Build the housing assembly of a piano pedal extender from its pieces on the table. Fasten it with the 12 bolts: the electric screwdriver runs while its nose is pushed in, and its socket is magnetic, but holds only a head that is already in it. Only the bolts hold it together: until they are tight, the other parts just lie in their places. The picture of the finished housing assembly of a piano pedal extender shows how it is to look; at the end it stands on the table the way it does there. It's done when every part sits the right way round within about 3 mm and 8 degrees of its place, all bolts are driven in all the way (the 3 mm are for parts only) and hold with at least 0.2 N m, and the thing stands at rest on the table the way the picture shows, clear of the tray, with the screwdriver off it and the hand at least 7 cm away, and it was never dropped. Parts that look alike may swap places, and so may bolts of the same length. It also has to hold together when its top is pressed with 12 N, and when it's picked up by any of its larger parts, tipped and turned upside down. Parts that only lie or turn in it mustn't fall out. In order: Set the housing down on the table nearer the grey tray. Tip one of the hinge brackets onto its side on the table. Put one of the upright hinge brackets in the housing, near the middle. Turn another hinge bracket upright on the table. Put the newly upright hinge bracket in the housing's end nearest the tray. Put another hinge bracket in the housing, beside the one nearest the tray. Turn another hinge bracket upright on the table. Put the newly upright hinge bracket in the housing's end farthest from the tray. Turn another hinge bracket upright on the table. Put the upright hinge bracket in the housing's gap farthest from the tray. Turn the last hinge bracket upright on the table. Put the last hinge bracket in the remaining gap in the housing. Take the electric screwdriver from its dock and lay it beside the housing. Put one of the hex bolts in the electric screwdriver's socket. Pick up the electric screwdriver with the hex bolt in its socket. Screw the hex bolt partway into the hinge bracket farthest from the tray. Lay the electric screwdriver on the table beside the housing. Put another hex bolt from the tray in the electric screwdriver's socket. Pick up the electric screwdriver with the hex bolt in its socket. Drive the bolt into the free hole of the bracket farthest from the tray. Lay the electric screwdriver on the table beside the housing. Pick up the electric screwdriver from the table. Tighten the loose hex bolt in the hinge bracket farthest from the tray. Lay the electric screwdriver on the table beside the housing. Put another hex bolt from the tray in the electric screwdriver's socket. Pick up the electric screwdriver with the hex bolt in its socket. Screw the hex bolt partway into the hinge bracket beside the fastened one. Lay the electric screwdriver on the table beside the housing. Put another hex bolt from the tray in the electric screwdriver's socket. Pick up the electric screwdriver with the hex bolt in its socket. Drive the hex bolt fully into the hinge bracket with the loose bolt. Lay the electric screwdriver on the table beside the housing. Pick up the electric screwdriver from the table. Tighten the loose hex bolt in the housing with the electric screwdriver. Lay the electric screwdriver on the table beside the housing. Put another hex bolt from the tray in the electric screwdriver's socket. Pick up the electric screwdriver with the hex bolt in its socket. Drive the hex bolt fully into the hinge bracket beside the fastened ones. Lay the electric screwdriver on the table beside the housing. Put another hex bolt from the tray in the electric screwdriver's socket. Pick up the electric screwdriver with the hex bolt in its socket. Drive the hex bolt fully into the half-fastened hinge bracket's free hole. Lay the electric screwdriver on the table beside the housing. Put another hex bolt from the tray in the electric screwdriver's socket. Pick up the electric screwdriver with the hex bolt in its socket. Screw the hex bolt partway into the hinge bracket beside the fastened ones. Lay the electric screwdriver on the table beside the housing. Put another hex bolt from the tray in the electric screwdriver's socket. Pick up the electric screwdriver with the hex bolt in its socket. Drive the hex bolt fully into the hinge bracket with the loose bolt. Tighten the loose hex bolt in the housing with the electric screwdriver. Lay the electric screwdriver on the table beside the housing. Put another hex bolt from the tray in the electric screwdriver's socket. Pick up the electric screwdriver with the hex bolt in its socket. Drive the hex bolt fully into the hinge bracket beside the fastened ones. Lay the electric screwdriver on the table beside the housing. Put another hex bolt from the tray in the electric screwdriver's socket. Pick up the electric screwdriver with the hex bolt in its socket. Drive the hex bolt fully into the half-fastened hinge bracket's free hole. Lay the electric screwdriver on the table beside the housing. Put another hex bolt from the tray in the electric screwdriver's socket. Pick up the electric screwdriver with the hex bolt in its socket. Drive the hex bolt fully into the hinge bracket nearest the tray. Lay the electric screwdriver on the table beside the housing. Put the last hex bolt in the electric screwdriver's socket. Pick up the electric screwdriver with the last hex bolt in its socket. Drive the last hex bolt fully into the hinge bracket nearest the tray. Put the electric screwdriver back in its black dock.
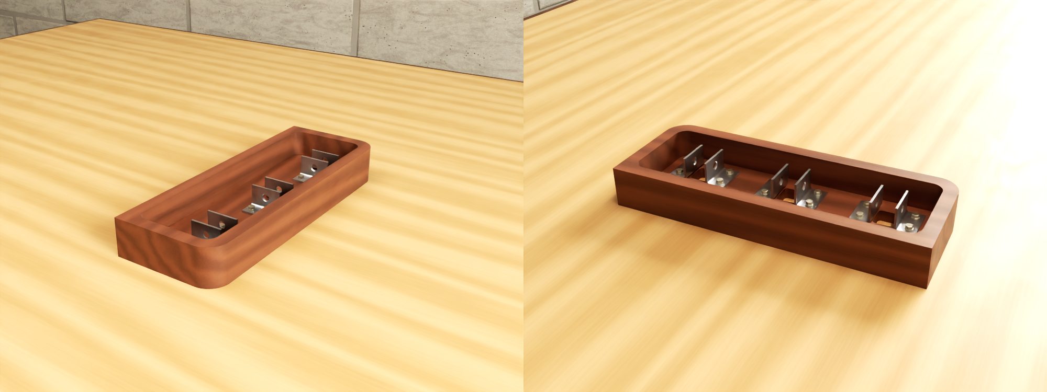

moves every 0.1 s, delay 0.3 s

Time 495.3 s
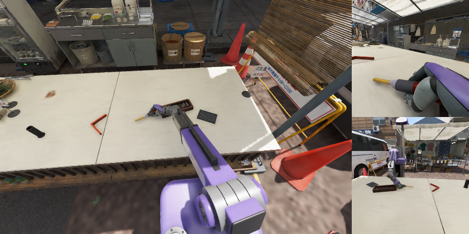C554 R450718415437577489453474585016t512531621i522567623m505556622r488557619l472559608e503677377 E495554

Rt503489501i500507500m500512501r500511500l500510500
Rt502488501i499509500m500513501r500515500l498516500
Rt501493501m499512501r500512500l499514500
Ri499502499l500509499
Ri500499500
